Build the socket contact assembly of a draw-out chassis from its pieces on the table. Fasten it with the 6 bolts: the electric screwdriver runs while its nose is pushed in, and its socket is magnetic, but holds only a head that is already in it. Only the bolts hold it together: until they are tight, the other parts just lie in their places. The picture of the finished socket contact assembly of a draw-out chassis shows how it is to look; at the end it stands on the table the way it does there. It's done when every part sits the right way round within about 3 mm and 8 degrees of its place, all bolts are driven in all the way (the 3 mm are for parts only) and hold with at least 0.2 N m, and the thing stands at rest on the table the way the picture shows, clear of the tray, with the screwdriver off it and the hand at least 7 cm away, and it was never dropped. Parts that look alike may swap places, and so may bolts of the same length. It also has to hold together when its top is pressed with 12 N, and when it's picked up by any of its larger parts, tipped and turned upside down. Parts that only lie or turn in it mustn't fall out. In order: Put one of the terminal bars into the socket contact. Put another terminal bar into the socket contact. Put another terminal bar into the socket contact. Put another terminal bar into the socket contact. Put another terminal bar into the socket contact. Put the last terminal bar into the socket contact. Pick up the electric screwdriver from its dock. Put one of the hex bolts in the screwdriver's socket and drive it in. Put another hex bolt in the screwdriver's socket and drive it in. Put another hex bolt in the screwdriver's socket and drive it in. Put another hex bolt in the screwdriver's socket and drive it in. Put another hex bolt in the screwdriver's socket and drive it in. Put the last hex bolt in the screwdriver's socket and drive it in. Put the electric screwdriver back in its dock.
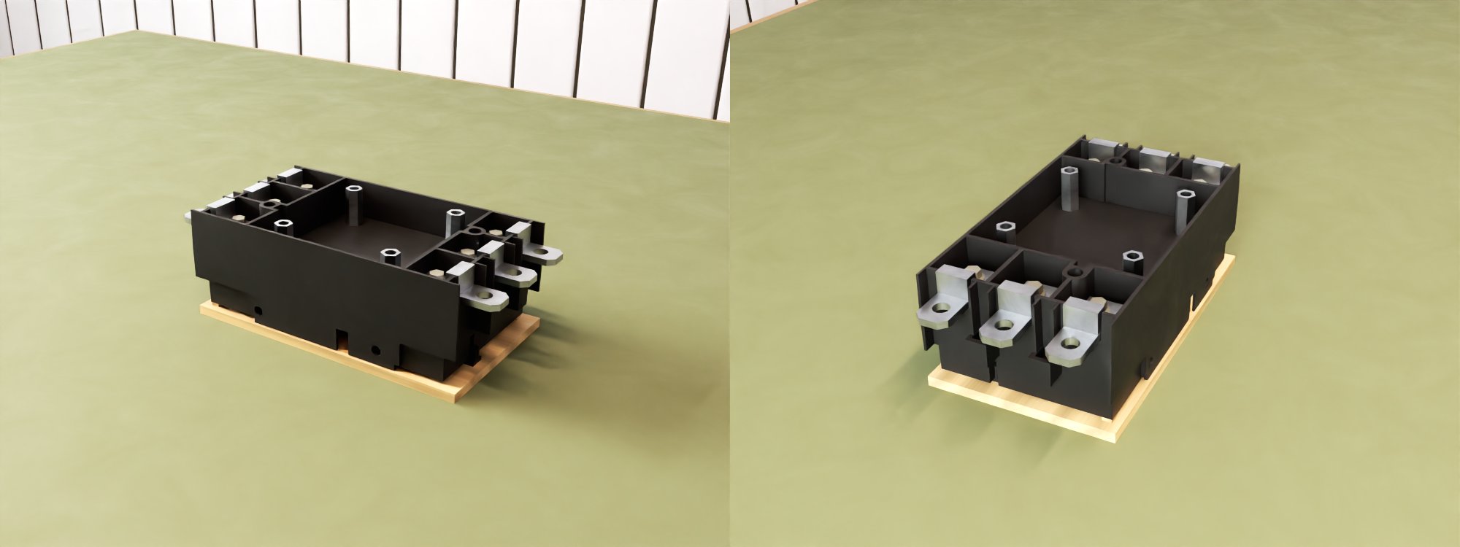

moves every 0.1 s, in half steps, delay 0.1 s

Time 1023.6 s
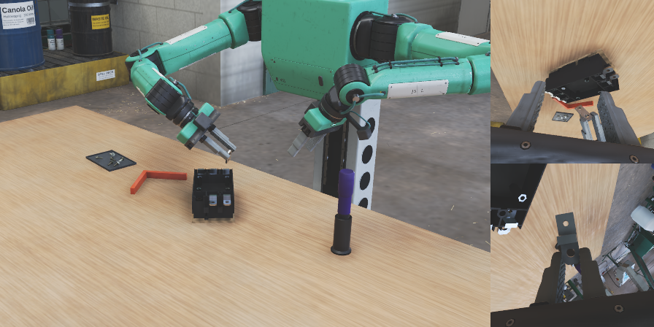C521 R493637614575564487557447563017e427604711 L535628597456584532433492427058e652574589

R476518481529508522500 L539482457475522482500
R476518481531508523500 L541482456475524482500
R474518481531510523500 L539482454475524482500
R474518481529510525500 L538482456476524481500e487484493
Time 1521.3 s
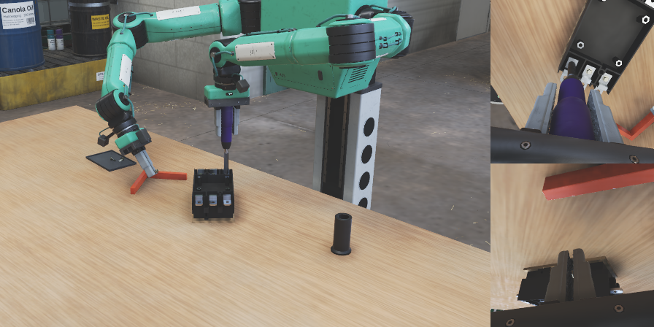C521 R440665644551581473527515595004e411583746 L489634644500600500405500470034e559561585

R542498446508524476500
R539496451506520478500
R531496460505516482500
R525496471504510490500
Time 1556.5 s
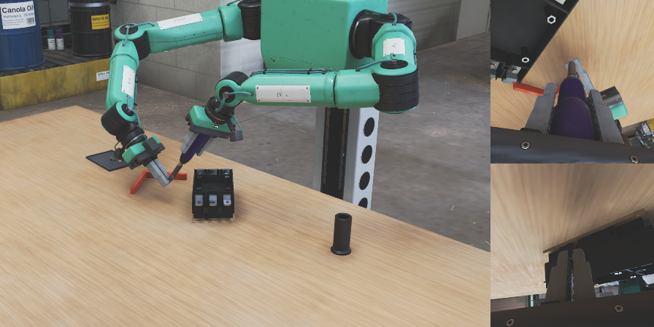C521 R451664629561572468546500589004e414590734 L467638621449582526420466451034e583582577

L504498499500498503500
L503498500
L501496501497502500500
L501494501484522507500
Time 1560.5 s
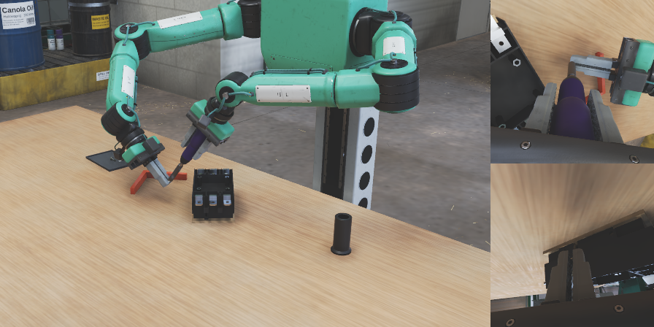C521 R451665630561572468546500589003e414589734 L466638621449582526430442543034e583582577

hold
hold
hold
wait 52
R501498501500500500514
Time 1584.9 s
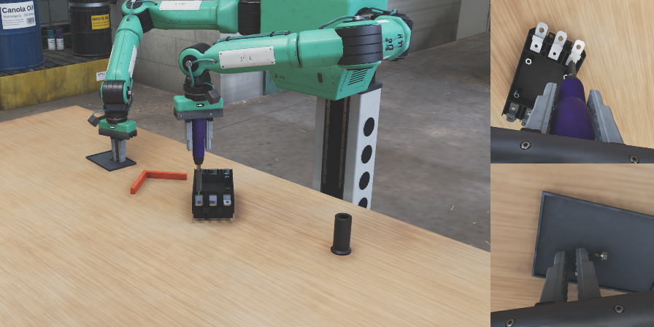C521 R404677702500600500410500544010e412576784 L473631607500600499404499471034e563561583

R501502501500500500490 L506498494
L507496499
L507496504
L506498506
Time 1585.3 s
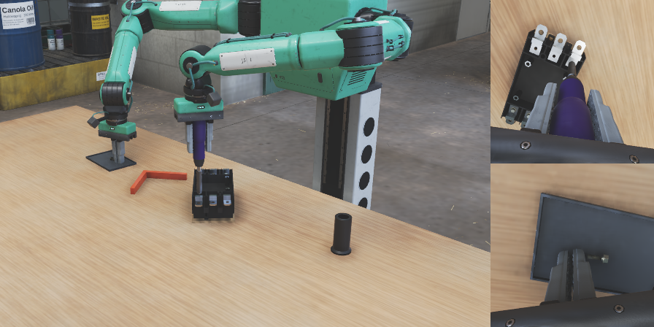C521 R404678702500600500410500544004e412577783 L474632606500600499404499471034e563562583

L504498507
L501498507501500499500
R503496500 L498496504
R501490501 L497496500
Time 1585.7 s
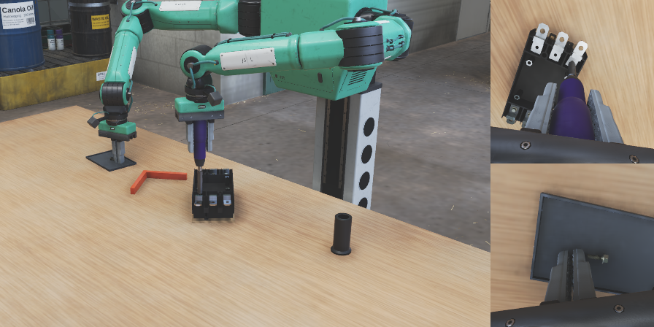C521 R404678702500600500410500544004e412577783 L474632608500600499404499471034e563562583

R501480501
R503470500 L501496499
R504472499 L503496497
R503482500 L504500499
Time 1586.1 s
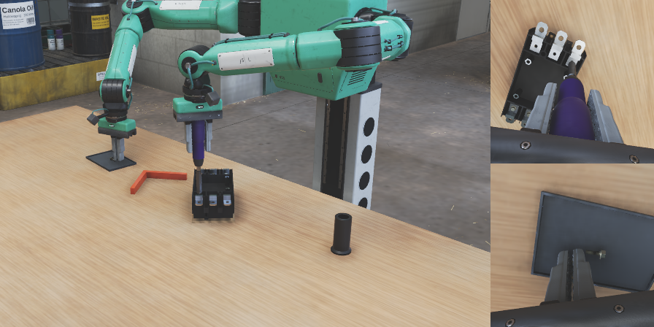C521 R404675703500600500410500544004e412576785 L473632607500600499404500471034e562562584

L506502500
hold
hold
hold
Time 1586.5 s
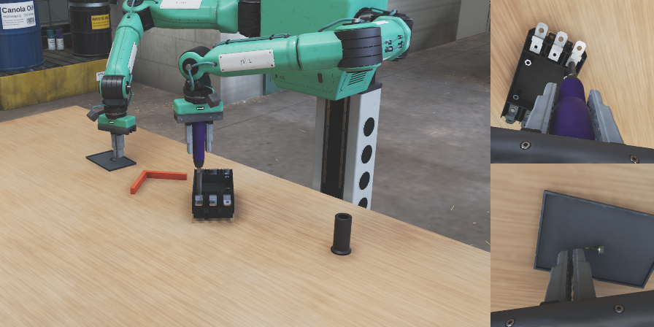C521 R404673703500600500410500544004e412575785 L474633607500600500404500471034e562562583

hold
hold
R503498500
hold
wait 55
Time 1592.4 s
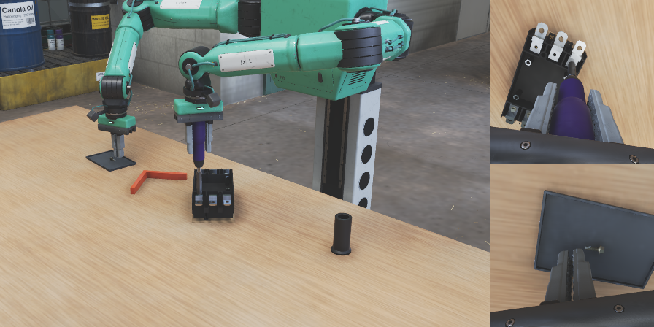C521 R404673703500600500410500544004e412575785 L474633607500600500404500471034e562562583

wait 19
R506488497500502500500
R509476492499504499500 L503500500
R516470476497512494500e496488484 L503502500
R523472464496522490500 L503504500
R529478453496528487500 L503502497
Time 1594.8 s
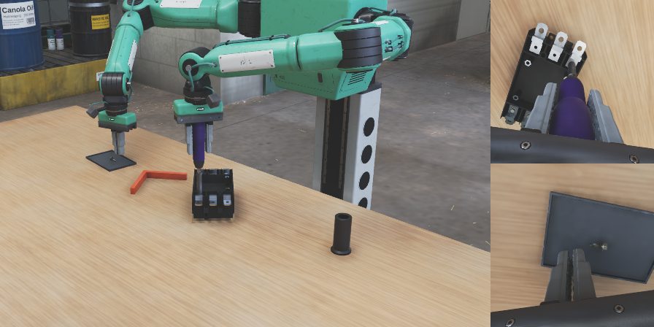C521 R405670700502600499412502547004e412574785 L474634607500600500404500471034e562562583

R534484451495532486500 L504504496
R537486449495534483500 L506500497
R538490447495534483500 L507500499
R537494448498534483500 L507500502
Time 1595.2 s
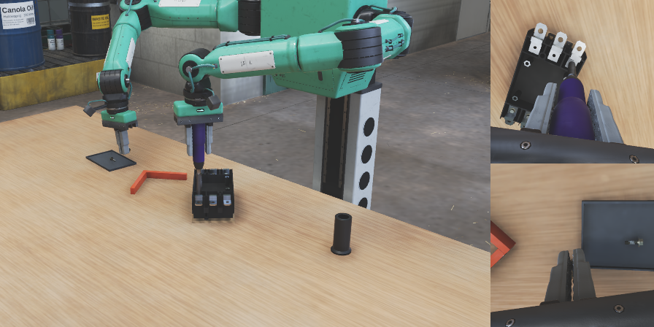C521 R412666690512599494425513565004e411574779 L474634607500600500404500471034e563563583

R535498450498534483500e494506462 L506500503
R535500453498534483500 L504500504
R535498450499532482500 L503500506
R537494449500532480500 L501500504
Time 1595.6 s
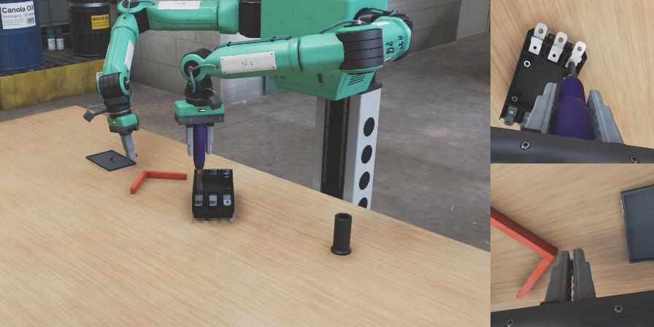C521 R419666680522597488446522581004e410576772 L474634607499600499404499470034e563563583

R537494449502532482500 L499502501
R535496450502532482500 L499502499
R534496448503532480500 L500502497
R532496450505532479500e501512458 L503500497
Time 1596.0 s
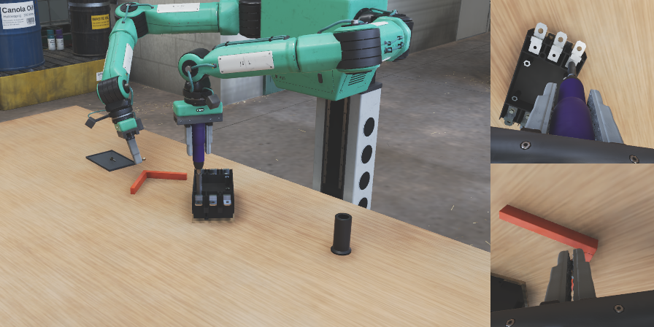C521 R426666669532593483470527592004e409578764 L473634607500600499404500471034e562563583

R534496448505532479500 L506500500
R535496447505532479500
R538498447505530479500
R537494446506530478500
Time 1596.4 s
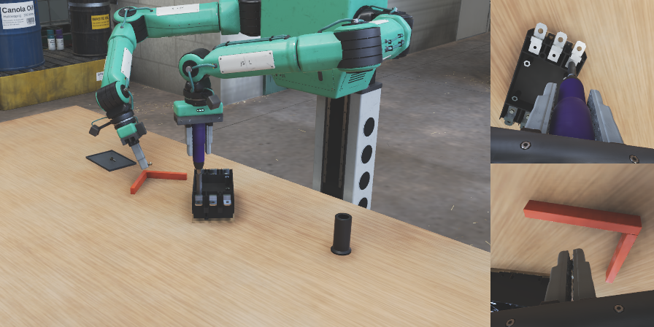C521 R432665658542588478496525597004e410581756 L474634607500600499404500471034e562563583

R537496446508528476500e505516453
R537498449509528478500
R535500450509528478500
R535500450510528476500
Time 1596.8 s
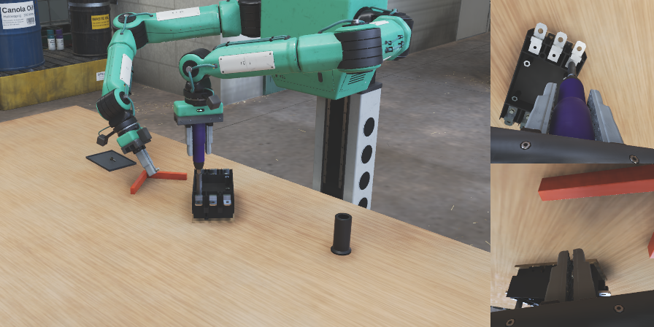C521 R440665647551582474520518596004e411584748 L473634607500600500404500471034e562563583

R535502447510528476500
R534500448510524479500
R532498453507520482500
R528496462505514487500
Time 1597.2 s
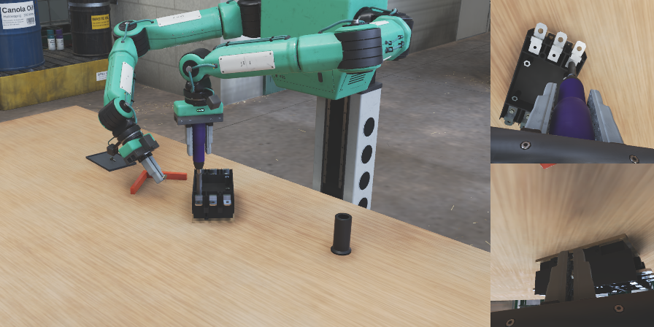C521 R446666636559575469541506591004e413589739 L474634607500600500404500471034e562563583

R520496472502508493500
R513496482
R504498493500500500500
hold
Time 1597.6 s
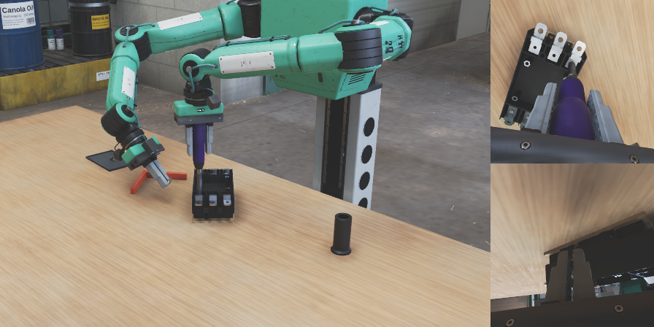C521 R451665629561572467547501588004e414591735 L474634607500600500404500471034e562563583

hold
hold
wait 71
L504506502
L504510502
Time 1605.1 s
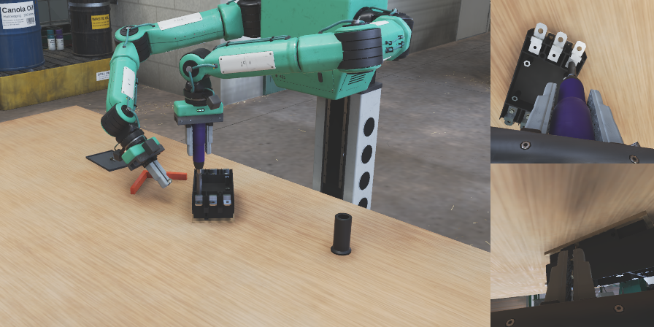C521 R451665629561572467547501589004e414591734 L474634607500600500404500471034e562563583

L503514500
L503514500
hold
L504512502
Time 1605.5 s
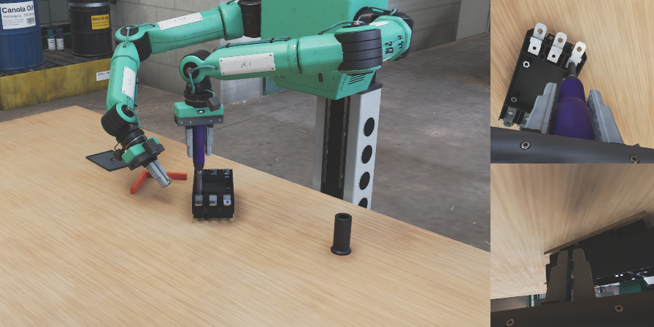C521 R451665629561572467547501588004e414591734 L474635607499600499404499471034e562564583

L504514502
hold
hold
L503514500
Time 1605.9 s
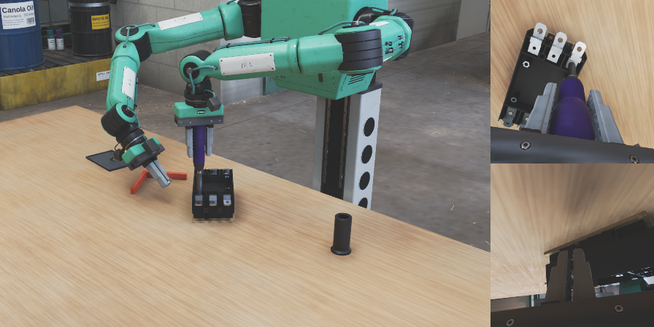C521 R451665629561572467547501588004e415591734 L474635607499600499404499470034e562564583

hold
hold
hold
hold
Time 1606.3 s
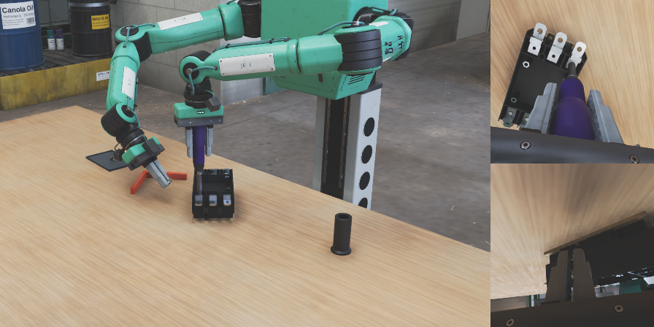C521 R451665629561572467547501588004e415591734 L474636607500600500404500471034e562564583

hold
hold
L504512502
L504514502
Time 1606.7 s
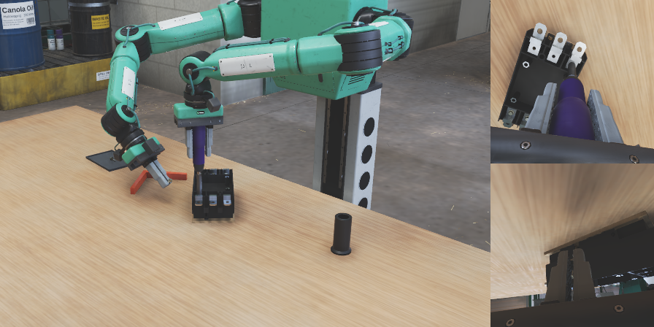C521 R451665629561572467547501589004e415591734 L474636607500600500404500471034e562564583

hold
hold
hold
hold
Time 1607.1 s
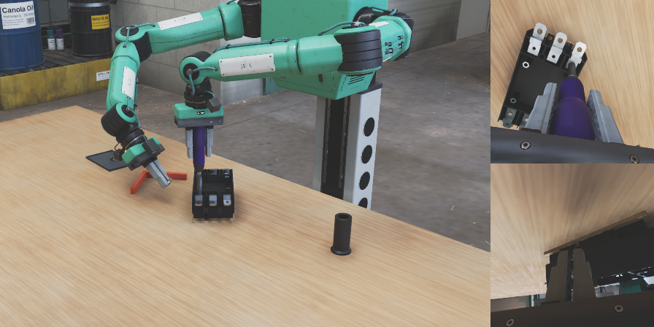C521 R451665629561572467547501588004e415591734 L474636607499600499404499470034e562564583

L501512501
hold
hold
L503512500
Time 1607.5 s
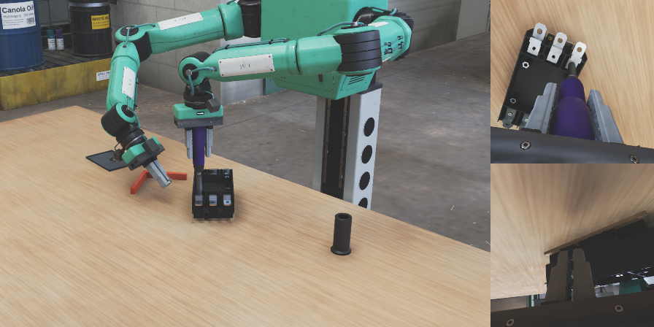C521 R451665629561572467547501589004e415591734 L473636607500600499404500471034e562564583

hold
hold
hold
hold
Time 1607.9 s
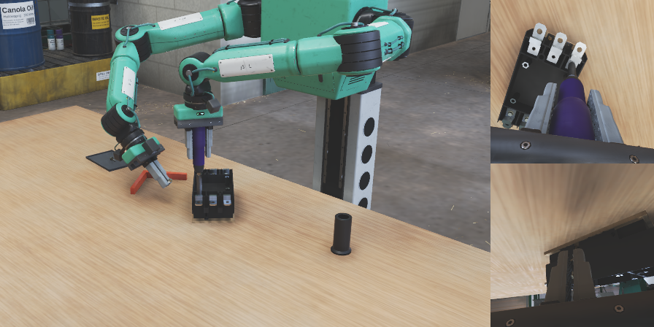C521 R451665629561572467547501589004e414591734 L473636607500600499404500471034e562564583

hold
hold
hold
hold
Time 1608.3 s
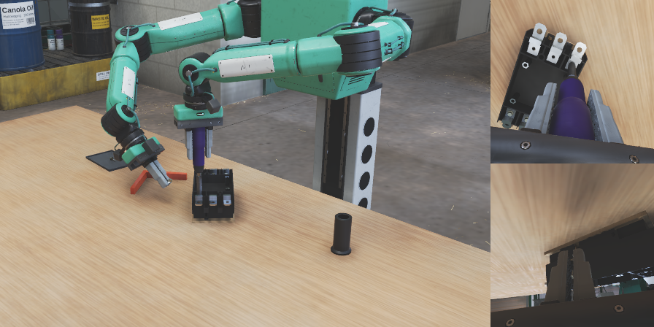C521 R451665629561572467547501589004e414591734 L473637607500600500405500470034e562564583

hold
hold
hold
hold
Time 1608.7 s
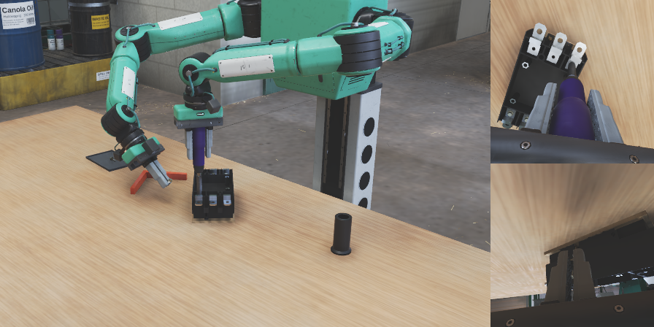C521 R451665629561572467547501589004e414591734 L473637607500600500404500470034e562564583

hold
hold
hold
hold
